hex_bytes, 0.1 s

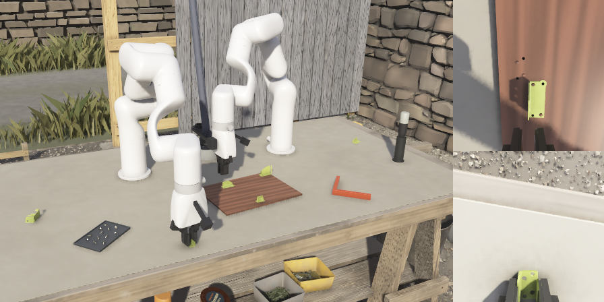R -101 735 1224, 0 100 0, -82 0 -58, 16. L -6 681 1607, 1 100 0, 51 0 -86, 10. Camera 765, 0 36 93, 100 -1 0

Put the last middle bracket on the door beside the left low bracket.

8018027F1800800800E8F8138147FA800800800E33
